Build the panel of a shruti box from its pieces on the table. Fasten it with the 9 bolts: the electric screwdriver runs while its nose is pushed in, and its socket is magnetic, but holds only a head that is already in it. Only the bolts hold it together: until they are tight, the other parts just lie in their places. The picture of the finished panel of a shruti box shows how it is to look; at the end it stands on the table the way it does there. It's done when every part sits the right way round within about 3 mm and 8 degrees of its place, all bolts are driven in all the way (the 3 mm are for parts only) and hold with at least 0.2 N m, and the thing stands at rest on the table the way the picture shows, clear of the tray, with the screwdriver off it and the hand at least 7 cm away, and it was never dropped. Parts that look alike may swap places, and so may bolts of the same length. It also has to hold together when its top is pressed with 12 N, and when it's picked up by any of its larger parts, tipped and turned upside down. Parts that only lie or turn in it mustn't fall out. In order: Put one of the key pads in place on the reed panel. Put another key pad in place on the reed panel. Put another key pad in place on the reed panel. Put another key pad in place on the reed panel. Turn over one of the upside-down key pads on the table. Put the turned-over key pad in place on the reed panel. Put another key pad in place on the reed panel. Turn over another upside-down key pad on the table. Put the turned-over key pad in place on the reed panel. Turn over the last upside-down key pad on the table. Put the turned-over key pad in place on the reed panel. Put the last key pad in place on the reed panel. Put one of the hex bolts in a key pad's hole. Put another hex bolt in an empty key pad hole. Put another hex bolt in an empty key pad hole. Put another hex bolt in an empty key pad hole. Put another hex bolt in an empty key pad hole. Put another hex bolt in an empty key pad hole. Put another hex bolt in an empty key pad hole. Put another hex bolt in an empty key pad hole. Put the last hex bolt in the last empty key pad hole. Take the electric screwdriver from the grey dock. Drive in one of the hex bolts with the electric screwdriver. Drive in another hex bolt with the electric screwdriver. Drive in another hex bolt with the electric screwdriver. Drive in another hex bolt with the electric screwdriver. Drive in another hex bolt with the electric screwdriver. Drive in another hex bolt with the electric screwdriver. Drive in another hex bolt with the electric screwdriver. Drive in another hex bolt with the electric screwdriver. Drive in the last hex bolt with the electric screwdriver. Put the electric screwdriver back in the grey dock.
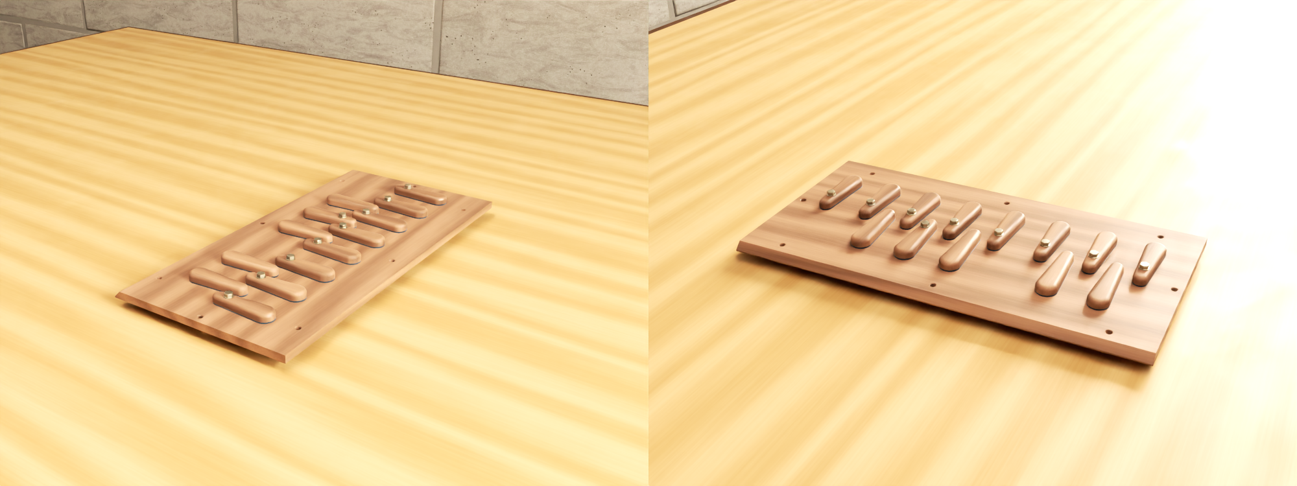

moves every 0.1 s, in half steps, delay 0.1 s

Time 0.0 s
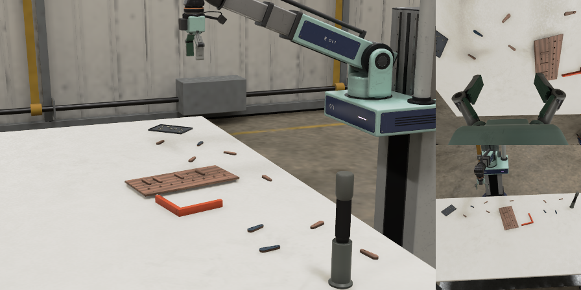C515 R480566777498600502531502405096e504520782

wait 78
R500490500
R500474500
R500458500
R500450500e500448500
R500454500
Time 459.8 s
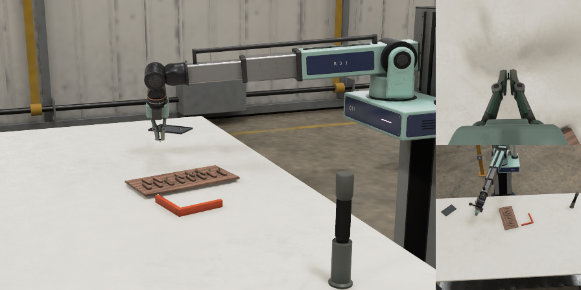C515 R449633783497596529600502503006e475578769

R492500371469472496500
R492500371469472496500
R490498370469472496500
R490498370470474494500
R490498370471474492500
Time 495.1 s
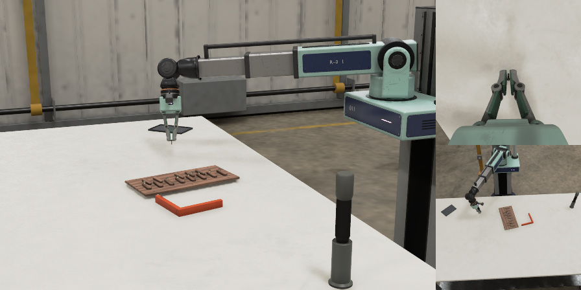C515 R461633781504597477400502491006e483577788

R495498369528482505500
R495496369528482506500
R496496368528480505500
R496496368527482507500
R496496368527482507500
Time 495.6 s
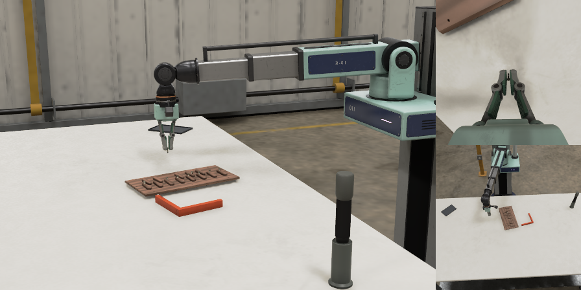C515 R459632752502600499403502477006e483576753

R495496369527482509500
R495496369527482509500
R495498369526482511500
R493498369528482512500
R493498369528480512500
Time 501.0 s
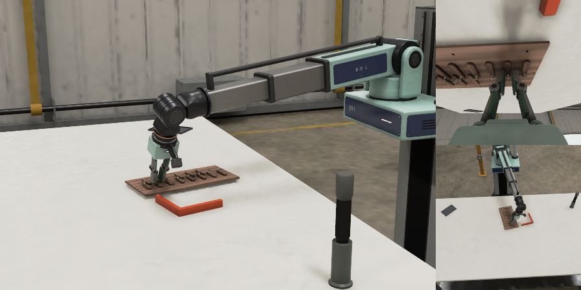C515 R457639695481591536412501452013e489586687

hold
hold
hold
hold
hold
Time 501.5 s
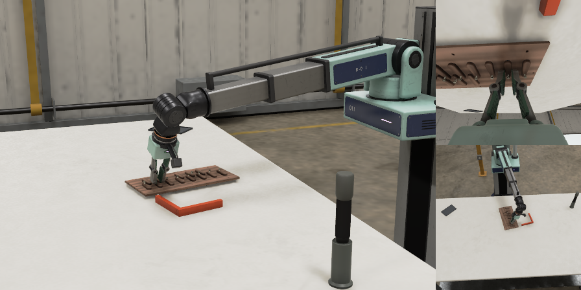C515 R457639694481591536412501452013e489586687

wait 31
R500488500
R502472501
R508448492500498500500
R517430481498494499540
R531426457497488497540
R546436433495480496540
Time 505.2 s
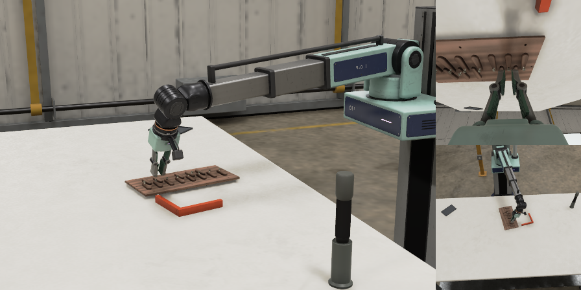C515 R459630693481592535413501451012e492576686

R559448412495474496540
R568458403493472495528
R572462398492470494500
R572464398492470492500
R573464396492470492500
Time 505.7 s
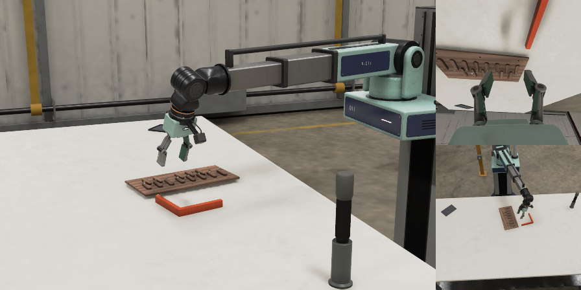C515 R472619673478594527424501434062e506566672

R573464396492470492500
R575464395492470492500
R575464397495470491500
R575464397495470491500
R572464398495468491500
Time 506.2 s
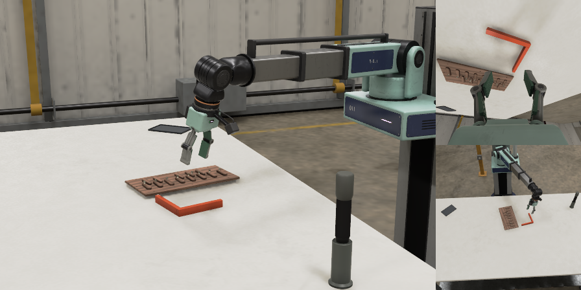C515 R488611651479596518441502419062e519558657

R574464399493468491500
R573466396495470491500
R573464396496470489500
R573462396496470489500
R575464397496470489500
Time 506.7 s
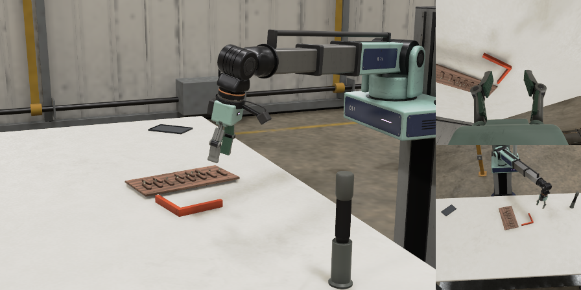C515 R503603628482598510462502408062e530550641

R576464398498470490500
R576466400498470490500
R576464400498470490500
R574464399498470488500
R574464399498470488500
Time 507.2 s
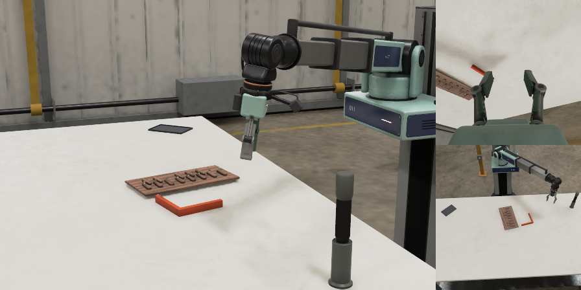C515 R519595606488599504484502401062e541543623

R572464398498468488500
R572464398499468491500
R572466398499472491500
R575472397499474491500
R575478397501478492500
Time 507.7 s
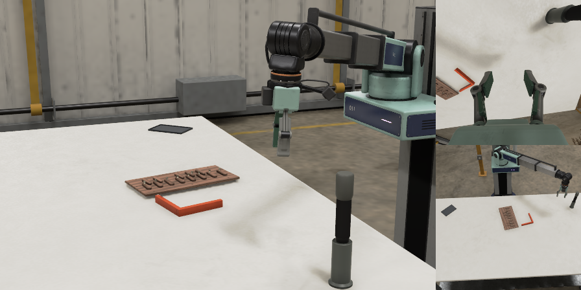C515 R535588583494600502507503400062e551536603

R575486395501482494500
R576494393
R576500393499494497500
R571504400
R565506410
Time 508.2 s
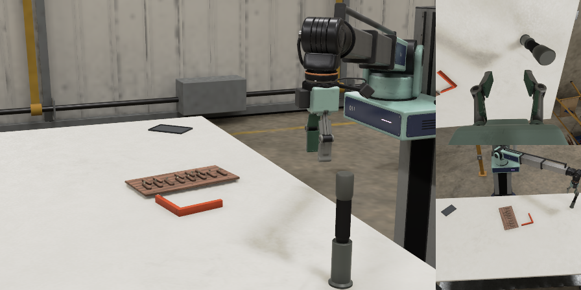C515 R551586560497600502517503402062e563534581

R550506430
R539506449500500500500
R522504470
hold
hold
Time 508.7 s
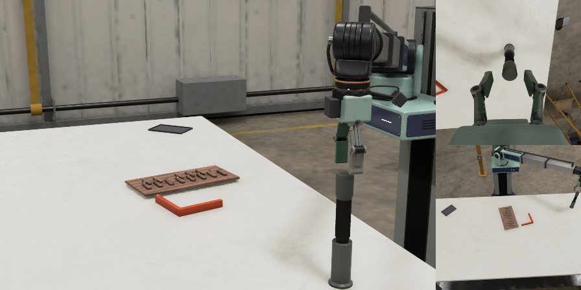C515 R560587548498600502518503402062e570535570

hold
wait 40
R500504500
R493514501
R488528502500500500482
R487548501
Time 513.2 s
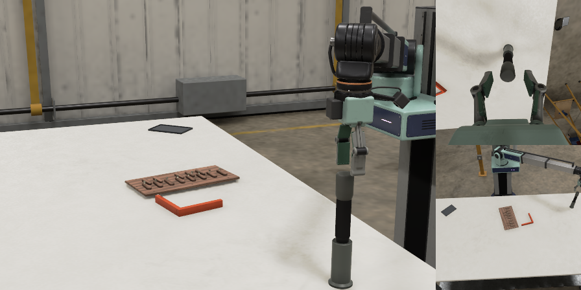C515 R560588548498600502518503402062e569537570

R491564501
R496576500
R498578499
R500570500
R501560498
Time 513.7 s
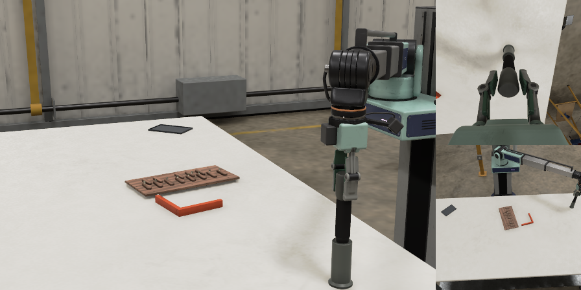C515 R558602548498600502518503402044e568550570

R502544501
R502530501
hold
hold
hold
